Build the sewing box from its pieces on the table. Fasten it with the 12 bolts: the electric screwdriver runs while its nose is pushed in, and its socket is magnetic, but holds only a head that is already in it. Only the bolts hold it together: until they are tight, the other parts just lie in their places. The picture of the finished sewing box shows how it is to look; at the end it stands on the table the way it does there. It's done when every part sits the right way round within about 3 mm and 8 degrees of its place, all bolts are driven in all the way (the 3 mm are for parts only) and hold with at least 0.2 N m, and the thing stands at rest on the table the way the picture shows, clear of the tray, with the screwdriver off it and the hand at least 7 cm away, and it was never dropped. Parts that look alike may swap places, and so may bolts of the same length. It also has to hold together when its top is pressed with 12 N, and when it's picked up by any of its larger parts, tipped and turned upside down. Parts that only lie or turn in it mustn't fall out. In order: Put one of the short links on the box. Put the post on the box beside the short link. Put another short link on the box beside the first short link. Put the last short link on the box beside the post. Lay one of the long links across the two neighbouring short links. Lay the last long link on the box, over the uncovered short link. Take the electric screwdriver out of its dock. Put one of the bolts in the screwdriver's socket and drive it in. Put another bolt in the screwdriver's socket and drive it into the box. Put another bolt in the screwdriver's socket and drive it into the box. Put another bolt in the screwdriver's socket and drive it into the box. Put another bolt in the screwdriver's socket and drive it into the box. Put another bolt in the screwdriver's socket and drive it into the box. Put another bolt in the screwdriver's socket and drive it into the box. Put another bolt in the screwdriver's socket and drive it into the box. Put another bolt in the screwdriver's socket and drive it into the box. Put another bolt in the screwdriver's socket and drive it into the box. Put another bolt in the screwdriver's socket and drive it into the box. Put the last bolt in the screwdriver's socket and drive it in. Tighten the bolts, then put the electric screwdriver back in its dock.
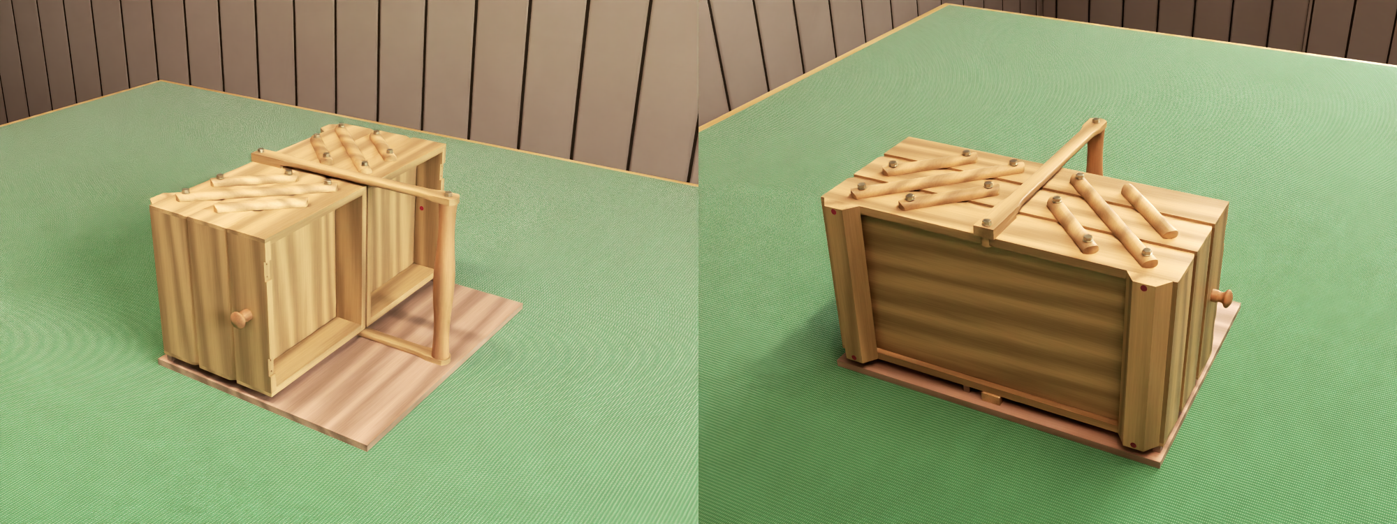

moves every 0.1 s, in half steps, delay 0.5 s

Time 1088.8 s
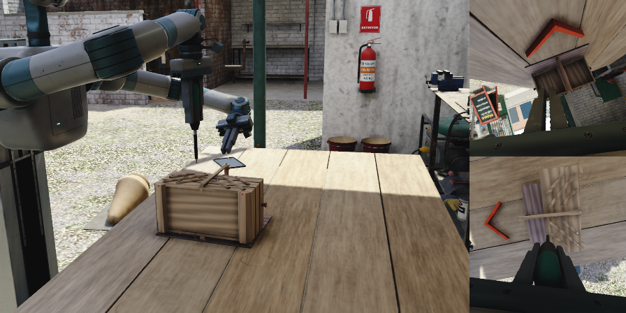C514 R469557588500600501443501418033e433502513 L492597668476550417588474460007e437550767

L507526650543526467500
L509526651542528469500
L509526651543528470500
L509526651543528472500
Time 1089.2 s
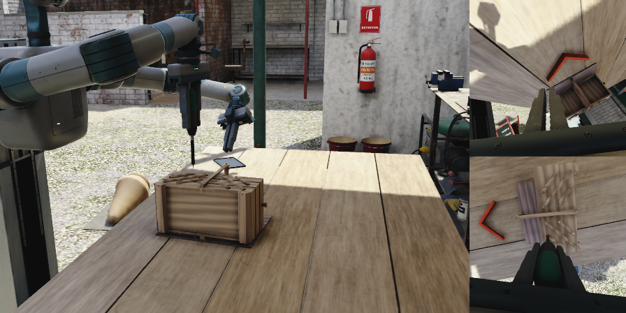C514 R468557587500600500443500418033e432503511 L494602693481571432576467444007e431543773

R496496498 L508524648544530474500
L509524651545530475500
L508524653546532478500
L508526653545532480500
